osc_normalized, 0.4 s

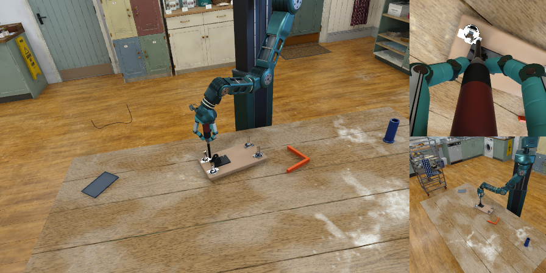R 57 -506 157, -2 -2 -100, 43 90 -3, 24, tips 0 -21 152, 16 10 151, -18 10 152. Base. Camera 897 -1123 870, -67 48 -56, 64 76 -11

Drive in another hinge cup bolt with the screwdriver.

[-0.002, -0.001, -0.001, 0.000, 0.000, 0.000, 0.88, 0.000, 0.000, 0.000, 0.000, 0.000, 0.000, 0.000, 0.000, 0.000, 0.000, 0.000, 0.000]
